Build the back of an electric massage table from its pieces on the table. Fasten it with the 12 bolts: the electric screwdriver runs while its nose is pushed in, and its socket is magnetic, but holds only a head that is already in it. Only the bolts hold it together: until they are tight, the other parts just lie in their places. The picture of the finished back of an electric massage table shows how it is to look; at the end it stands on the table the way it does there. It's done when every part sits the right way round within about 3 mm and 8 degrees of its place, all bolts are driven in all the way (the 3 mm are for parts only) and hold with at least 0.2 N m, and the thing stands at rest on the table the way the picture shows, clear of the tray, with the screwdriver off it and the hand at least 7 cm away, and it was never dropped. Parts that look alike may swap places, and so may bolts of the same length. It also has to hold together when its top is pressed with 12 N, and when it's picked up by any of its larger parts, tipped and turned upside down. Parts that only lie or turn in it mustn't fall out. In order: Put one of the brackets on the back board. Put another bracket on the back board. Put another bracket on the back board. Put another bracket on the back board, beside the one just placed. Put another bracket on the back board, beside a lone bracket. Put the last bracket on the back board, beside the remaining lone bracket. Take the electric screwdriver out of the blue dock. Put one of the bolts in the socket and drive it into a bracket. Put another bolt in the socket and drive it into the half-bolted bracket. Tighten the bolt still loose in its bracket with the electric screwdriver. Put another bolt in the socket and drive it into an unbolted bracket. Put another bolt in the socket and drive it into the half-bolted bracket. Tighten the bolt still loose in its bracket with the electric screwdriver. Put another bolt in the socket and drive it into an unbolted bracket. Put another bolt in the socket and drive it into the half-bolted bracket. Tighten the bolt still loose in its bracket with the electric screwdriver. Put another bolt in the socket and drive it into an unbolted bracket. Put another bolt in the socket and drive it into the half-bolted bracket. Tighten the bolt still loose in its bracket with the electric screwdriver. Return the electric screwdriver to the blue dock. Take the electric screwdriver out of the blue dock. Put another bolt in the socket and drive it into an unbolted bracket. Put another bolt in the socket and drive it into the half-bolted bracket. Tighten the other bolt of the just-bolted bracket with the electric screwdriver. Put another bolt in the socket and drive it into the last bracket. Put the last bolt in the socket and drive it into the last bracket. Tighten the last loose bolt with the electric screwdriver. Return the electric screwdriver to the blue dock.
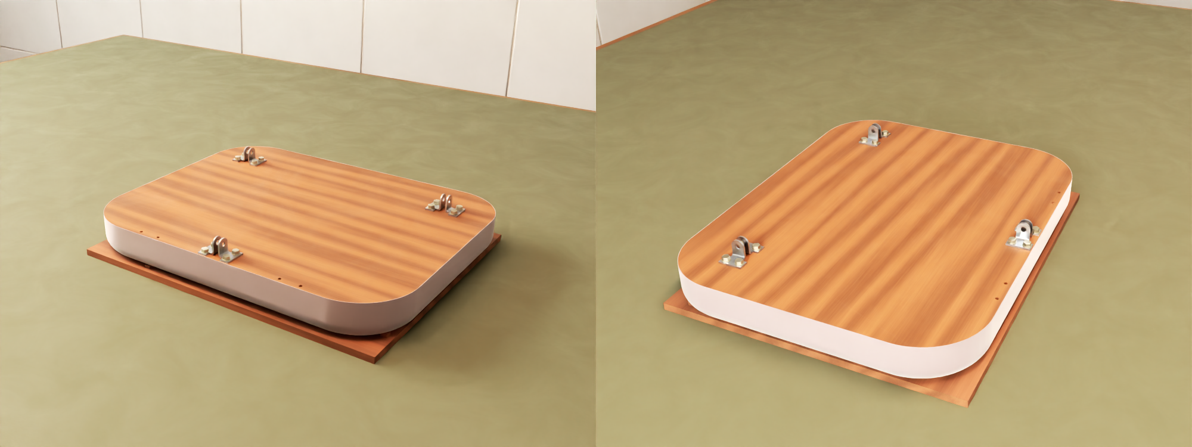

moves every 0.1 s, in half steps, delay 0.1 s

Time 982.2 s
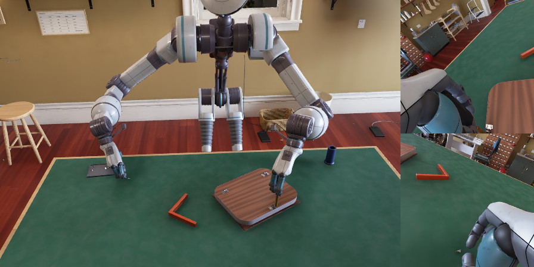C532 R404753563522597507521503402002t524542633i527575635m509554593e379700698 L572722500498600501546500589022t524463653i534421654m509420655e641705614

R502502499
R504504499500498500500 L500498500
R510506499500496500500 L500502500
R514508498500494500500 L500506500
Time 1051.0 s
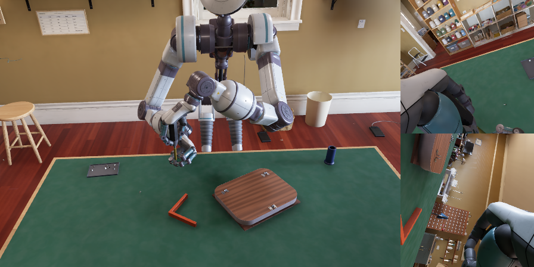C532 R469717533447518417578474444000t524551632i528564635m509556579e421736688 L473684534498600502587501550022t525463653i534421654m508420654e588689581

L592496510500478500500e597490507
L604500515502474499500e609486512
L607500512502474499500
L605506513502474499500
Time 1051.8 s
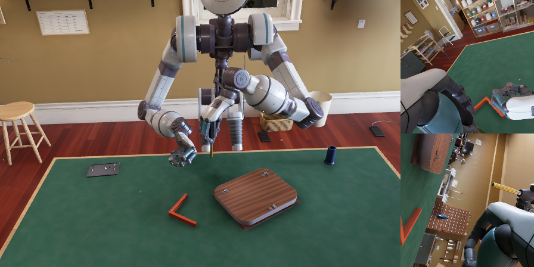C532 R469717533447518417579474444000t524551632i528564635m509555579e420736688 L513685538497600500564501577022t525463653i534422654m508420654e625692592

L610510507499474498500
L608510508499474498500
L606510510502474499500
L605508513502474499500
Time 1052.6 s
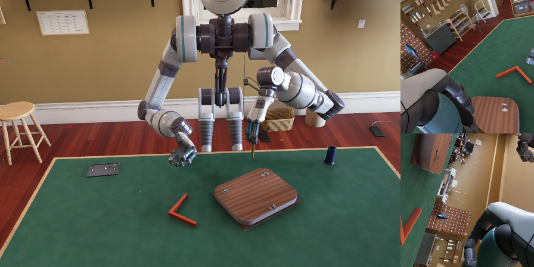C532 R469717533447518417579474444000t524551632i528564635m509555579e420736688 L554690542498600500534501594022t525463653i534422654m508420654e653693613

L607514512501474498500
L607512512499474498500
L607510512499474498500
L607512512501472498500
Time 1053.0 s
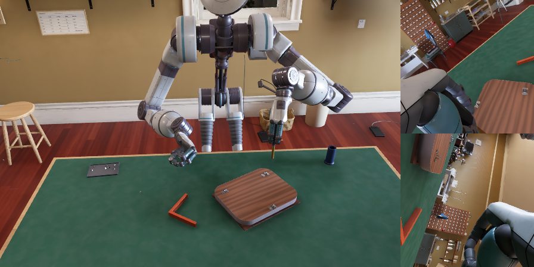C532 R469717533447518417579474444000t524551632i528564635m509555579e420736688 L576693544498600499516501599022t525463653i534422654m508420654e668690628

L605514513502472499500
L605516511500474500500
L605516511499474498500
L605516511499474498500e540472572
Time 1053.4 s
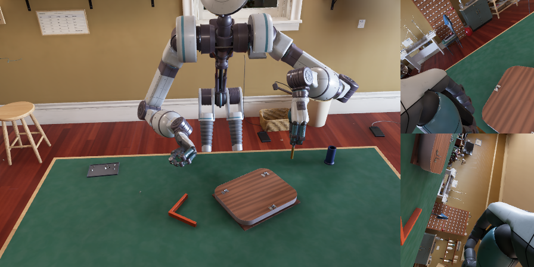C532 R469717533447518417579474444000t524551632i528564635m509555579e420736688 L601697547498600499495501600022t525463653i534422654m508420654e682682647

L606518510501474498500
L606520510501474498500
L605522511499474498500
L596524511499474498500
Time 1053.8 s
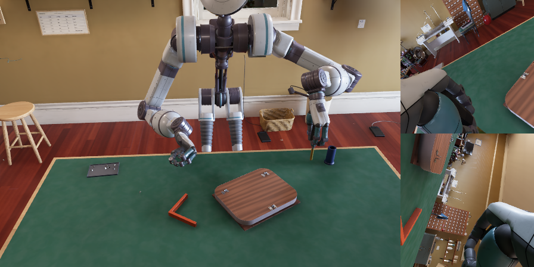C532 R469717533447518417579474444000t524551632i528564635m509555579e420736688 L620700549499600500479500598022t525463653i534422654m508420654e688677658

L586526510499476498500
L568524506499480498500
L547522506499486498500e513470525
R501500502t501502499m500500501 L528514505
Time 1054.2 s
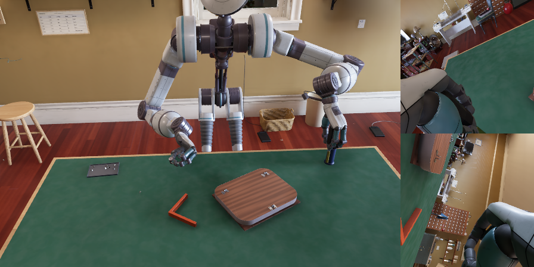C532 R469717533447518417579474444000t524551632i528564635m509555579e420736688 L638706550500600499463500593022t525463653i534422654m508420654e694668670

R505500509t500499500i500501499m500499504 L513504503500496500500
R509500516501500498500t500493501i499507500m500500507
R515500517504498491500t500491501i499510500m500501509 Lt502473490
R516502512507496481500t500492501m500500509
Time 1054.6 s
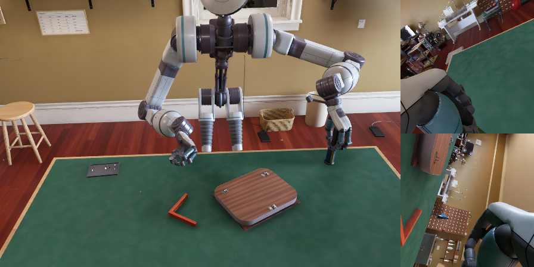C532 R470717535447519417578474444000t524548633i527568635m509555585e421736690 L641708551500600500459500591022t525463653i534422654m508420654e695665672

R510510499514492469500m500498505
R502518483522490461500m500499503
R489528461530490452500 Lt501473491
R481536447537492446500
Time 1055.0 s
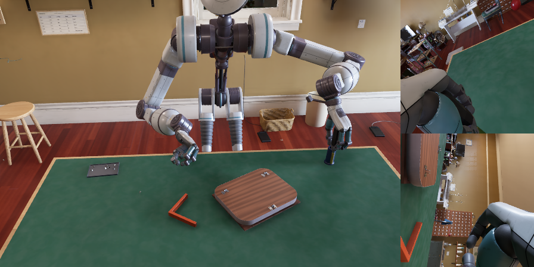C532 R473720535456536418575464444002t524542633i527574635m509554592e417734687 L641708551500600500459500591022t525463653i534421654m508420654e695666672

R478540442542496447500
R481542447544500450500
R493544458547506454500
R507548473550514457500
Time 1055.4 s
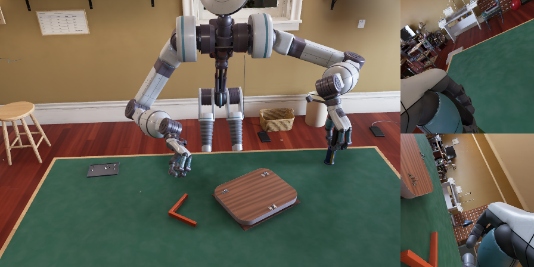C532 R470731523480573434560456433002t524542633i527574635m509554592e405725669 L641708551500600500459500591022t525463653i534421654m508420654e695666672

R526550489552522463500
R542550501551528467500
R548550510548534472500
R547548512546540477500
